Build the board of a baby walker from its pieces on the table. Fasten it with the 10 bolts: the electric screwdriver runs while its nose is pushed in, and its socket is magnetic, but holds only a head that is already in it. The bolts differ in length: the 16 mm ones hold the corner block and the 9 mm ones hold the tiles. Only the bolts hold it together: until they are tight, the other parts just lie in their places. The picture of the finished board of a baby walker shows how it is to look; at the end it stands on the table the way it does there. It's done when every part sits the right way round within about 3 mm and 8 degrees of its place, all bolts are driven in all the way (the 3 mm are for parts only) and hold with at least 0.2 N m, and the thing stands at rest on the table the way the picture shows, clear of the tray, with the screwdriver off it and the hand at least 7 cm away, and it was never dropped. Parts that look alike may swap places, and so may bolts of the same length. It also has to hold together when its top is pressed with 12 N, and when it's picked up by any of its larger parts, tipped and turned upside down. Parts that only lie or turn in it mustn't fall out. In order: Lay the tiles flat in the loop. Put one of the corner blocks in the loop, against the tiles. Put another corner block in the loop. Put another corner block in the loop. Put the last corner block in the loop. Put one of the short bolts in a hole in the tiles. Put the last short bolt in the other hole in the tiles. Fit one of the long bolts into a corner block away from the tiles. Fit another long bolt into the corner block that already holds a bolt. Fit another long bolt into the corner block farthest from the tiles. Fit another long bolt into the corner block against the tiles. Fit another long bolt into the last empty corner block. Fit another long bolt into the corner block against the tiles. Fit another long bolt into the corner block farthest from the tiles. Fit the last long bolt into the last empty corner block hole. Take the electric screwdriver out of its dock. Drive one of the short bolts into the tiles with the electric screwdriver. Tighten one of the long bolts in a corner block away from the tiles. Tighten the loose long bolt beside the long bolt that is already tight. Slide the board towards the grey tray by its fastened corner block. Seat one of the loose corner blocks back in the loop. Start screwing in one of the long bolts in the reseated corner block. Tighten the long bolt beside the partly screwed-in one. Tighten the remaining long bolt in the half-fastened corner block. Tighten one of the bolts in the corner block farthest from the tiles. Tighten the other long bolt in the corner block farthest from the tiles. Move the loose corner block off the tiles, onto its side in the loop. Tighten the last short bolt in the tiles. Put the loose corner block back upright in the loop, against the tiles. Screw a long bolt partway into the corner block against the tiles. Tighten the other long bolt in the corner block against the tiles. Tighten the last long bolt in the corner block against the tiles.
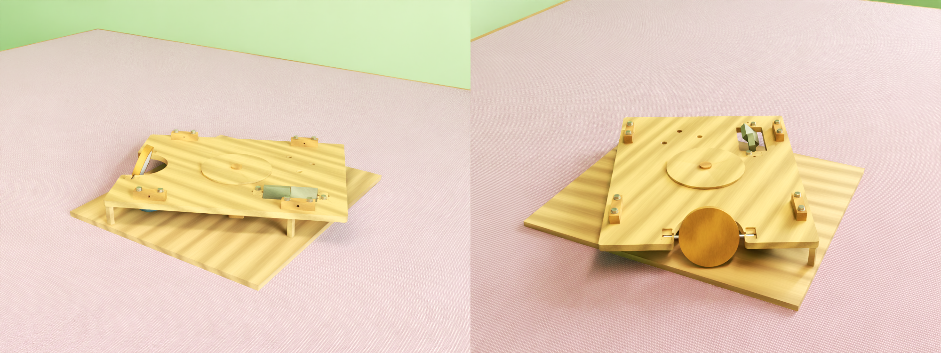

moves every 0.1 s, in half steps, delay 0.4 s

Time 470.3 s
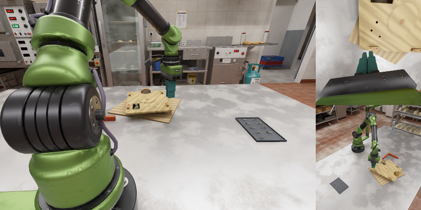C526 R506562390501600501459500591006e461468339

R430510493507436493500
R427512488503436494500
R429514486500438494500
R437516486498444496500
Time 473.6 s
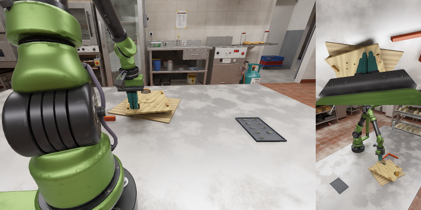C526 R470570382503599513400502500006e455458321

R499502501
R499502501
R499502501
R500504500
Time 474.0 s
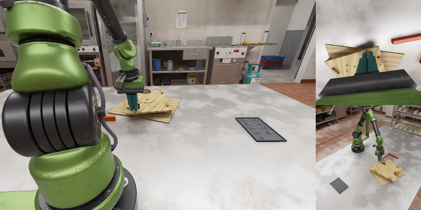C526 R470571381502599512400502500006e455458322

R500504500
hold
R500500500
hold
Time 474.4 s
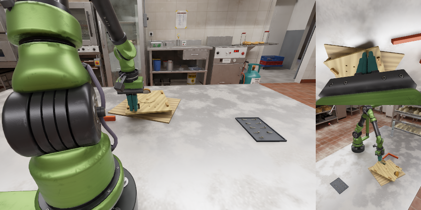C526 R470572381502599512400502500006e455458322

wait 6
R500500503
hold
R500498500
hold
R500498500
hold
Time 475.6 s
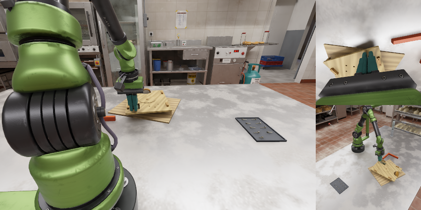C526 R470572382503599512400502500006e455458322

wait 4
R501500499
hold
R501502499
hold
hold
R500502500
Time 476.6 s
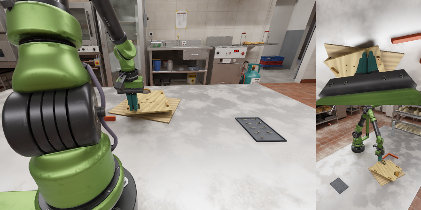C526 R470571381502599512400502500006e455458322

hold
R499504499
R500500500
hold
hold
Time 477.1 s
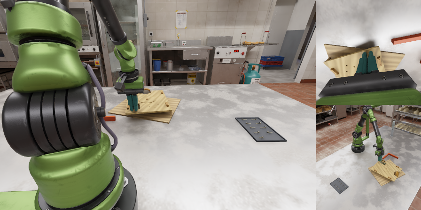C526 R470572381503599513400502500006e455458322

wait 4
R500498500
R499498499
R499498499
hold
hold
hold
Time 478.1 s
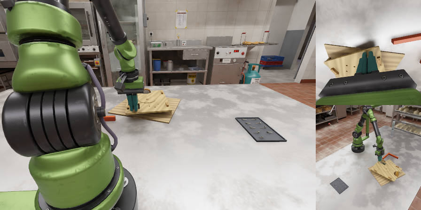C526 R470571381502599512400502500006e455458322

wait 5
R500502500
hold
R500504500
hold
R500502497
R501502499
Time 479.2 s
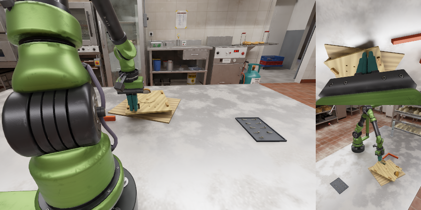C526 R470572381502599512400502500006e455458322

R501502499
hold
R500502497
hold
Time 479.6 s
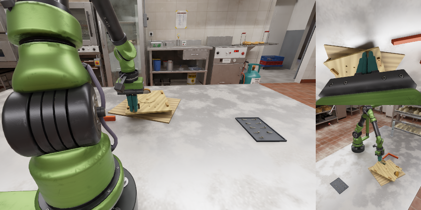C526 R470572381502599513400502500006e455458322

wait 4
R500500497500500500514
R500500497500500500505
hold
hold
hold
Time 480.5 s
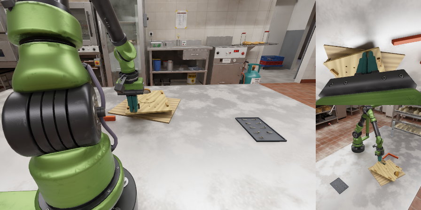C526 R470572381502599513400502500006e455458322

R500500500
hold
hold
hold
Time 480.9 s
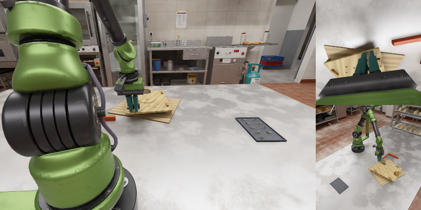C526 R470572380502599513400502500011e455458322

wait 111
R501496501
R501490501
R506482503499502501500
R513474504499506501500
R531468507499514501525
R554466509499522501500
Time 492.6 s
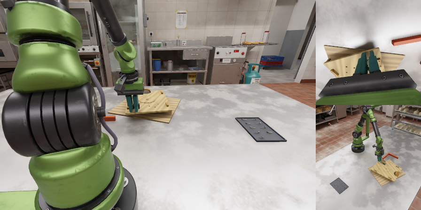C526 R470572381502599513400502500011e455458322

R574470511499532501500
R588478513499538501500
R595486511496540502500
R597490507496540502500
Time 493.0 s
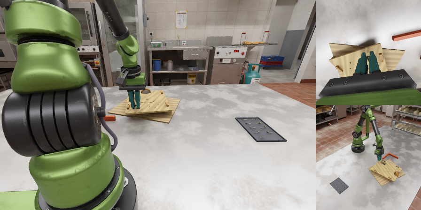C526 R473567381502599512400502505011e457457320

R595494503497540503500
R598496500499540501500
R599496493499540501500
R596498484499538501500
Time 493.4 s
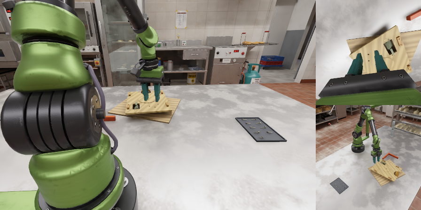C526 R488562384503599510404501527036e460458323

R594498480499538501500
R594498477499538501500
R595500473499538501500
R595502464499536501500
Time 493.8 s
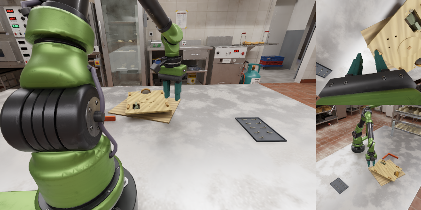C526 R512561384504600506418500557036e466462330

R590504458500536503500e543526518
R587504455500536503500
R586506453499534501500
R585510451499534501500
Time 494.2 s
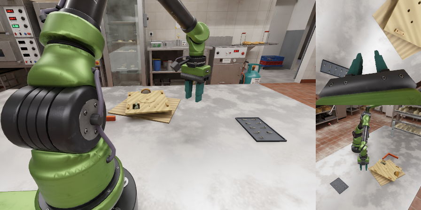C526 R532561379504600504437499578036e475466335

R581516447499534501500
R581518438499534501500
R578524435499534501500
R573534437499532501500
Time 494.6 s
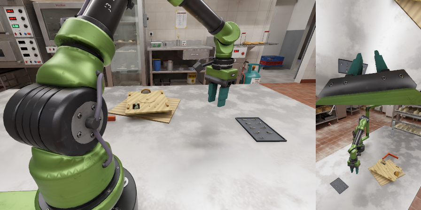C526 R551561370503600502460499592036e485472339

R565540443499528501500
R559542451500524500500
R545536462500518500500
R530526473500512500500
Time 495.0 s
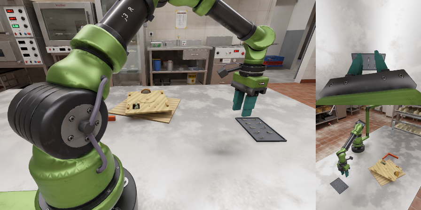C526 R568565357501600501484500599036e497479339

R516516485500508500500
hold
R501502499
hold
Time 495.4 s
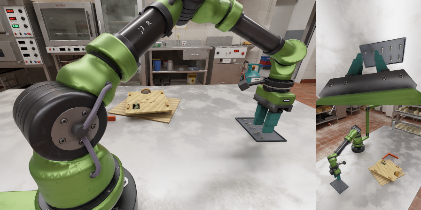C526 R581574347500600500502500600036e509488337

hold
hold
R500498500
hold
hold
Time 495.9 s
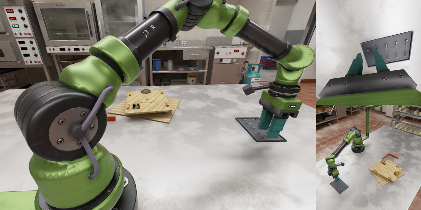C526 R583576345500600500506500600036e511490337

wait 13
R500502500499500501493
R500504500496500502500
R500506500490502499500
R500508500484502499493
R500510500483502501493
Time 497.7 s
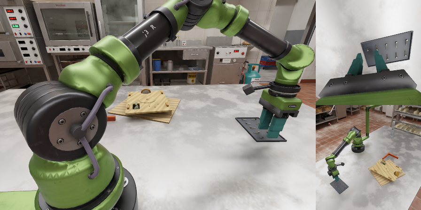C526 R583576345500600500506500600036e511489337

R500508500487502502493
R500504500492502500493
R501502499497502500494
hold
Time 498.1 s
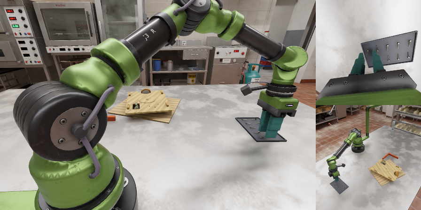C526 R583577344500600491507509599022e511492339

R500500500500500500500
hold
hold
hold
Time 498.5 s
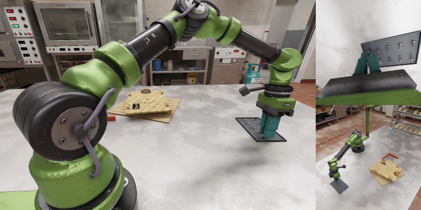C526 R583578344499599487508514599012e511495341

hold
R501502499
R501504499
R500508500
R500510500
R500510500
R500510500
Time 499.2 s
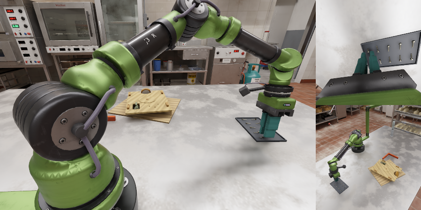C526 R583578344499599486508514599012e511495341

R500510500
R500510500
R500500500
hold
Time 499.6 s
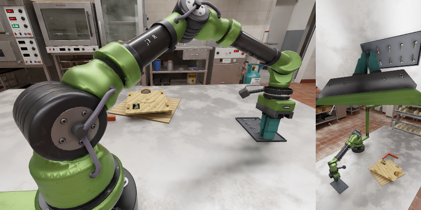C526 R583580344499599486508514599012e511496341

hold
hold
hold
hold
hold
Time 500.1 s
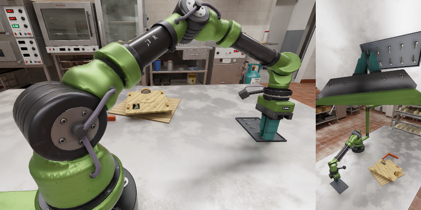C526 R583581344499599486508514599012e512496341

hold
hold
R499502501500500500496
hold
R499502501500500500496
hold
hold
R500502500500500500497
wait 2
R500500500500500500504
R500500500501500501504
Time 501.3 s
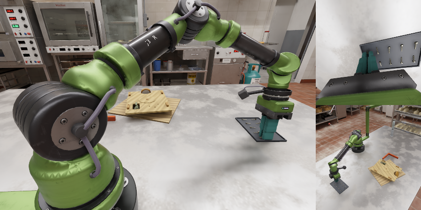C526 R583581345499599486508514599007e511496341

hold
R500502500500500500500
hold
hold
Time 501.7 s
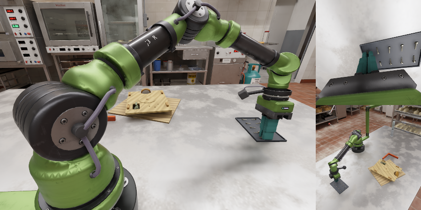C526 R583581344499599486508514599006e511496341

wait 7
R500500500
R500496500
R500492500500498500500
R500488500500494500500
R501486501500488500500
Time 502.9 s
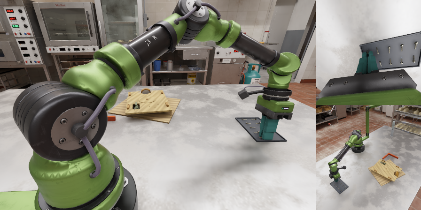C526 R583581345499599486508514599006e511496341

R503488503500478500500
R503492503500470500500
R503498503500466500500
R502500504500462500500
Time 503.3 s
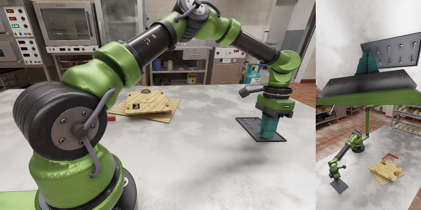C526 R583579345499599486505514599006e511496341

R502500504500462500500
R503498506500462500500
R502500504500462500500
R502500504500462500500
